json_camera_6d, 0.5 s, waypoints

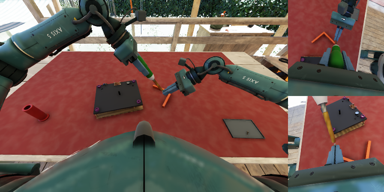R 105 -19 466, -72 44 53, 1 -76 64, 2. L 3 -103 366, 58 52 62, 6 73 -68, 34. Base. Head 0 50. Camera 476, 0 -64 -77
{"right": {"position": [0.105, -0.019, 0.466], "rotation": [-0.691, -0.469, -0.550, 0.007, -0.765, 0.644], "gripper": 0.002}, "left": {"position": [0.003, -0.103, 0.366], "rotation": [0.810, -0.435, -0.394, 0.065, 0.734, -0.677], "gripper": 0.034}, "base": [0.000, 0.000, 0.000], "head": [0.000, 0.872]}

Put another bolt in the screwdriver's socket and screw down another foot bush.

{"right": {"position": [0.104, -0.018, 0.466], "rotation": [-0.691, -0.469, -0.550, 0.007, -0.765, 0.644], "gripper": 0.000}, "left": {"position": [0.007, -0.098, 0.372], "rotation": [0.813, -0.435, -0.388, 0.064, 0.729, -0.682], "gripper": 0.001}, "base": [0.000, -0.001, 0.000], "head": [0.000, 0.871]}
